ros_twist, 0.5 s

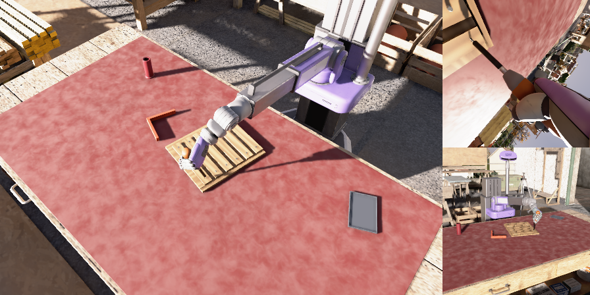R 956 -72 154, 57 -75 -34, 63 66 -41, 0, tips 36 65 101, 19 32 73, 6 29 74, -8 26 68, -20 28 67. Base. Camera 1391 502 1092, -48 -41 -77, -64 77 0

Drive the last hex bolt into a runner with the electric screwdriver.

twist: {linear: {x: 0.006, y: 0.000, z: 0.001}, angular: {x: 0.00, y: 0.00, z: 0.00}}
gripper: {position: 0.000}
thumb: {thumb_x: 0.000, thumb_y: 0.000, thumb_z: 0.000}
index: {index_x: 0.000, index_y: 0.000, index_z: 0.000}
middle: {middle_x: 0.000, middle_y: 0.002, middle_z: 0.000}
ring: {ring_x: 0.000, ring_y: 0.000, ring_z: 0.000}
little: {little_x: 0.000, little_y: 0.000, little_z: 0.000}
cmd_vel: {linear: {x: 0.000, y: 0.000}, angular: {z: 0.000}}
